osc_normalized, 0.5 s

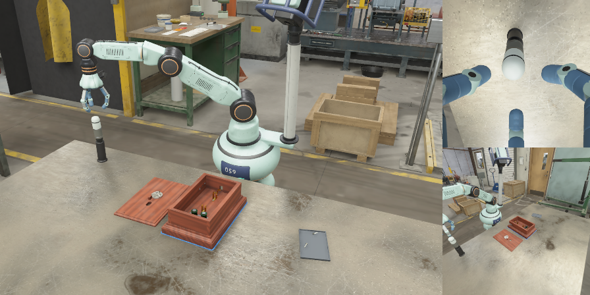R 271 -579 272, 0 1 -100, 50 86 1, 62, tips 0 -39 146, 34 19 146, -34 19 147. Base. Camera 1558 566 907, -82 -34 -45, -39 92 2

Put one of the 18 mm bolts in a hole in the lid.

[0.000, 0.000, 0.000, 0.000, 0.000, 0.000, -0.99, 0.000, -0.270, 0.006, 0.229, 0.136, 0.005, -0.236, 0.135, 0.002, 0.000, 0.000, 0.000]
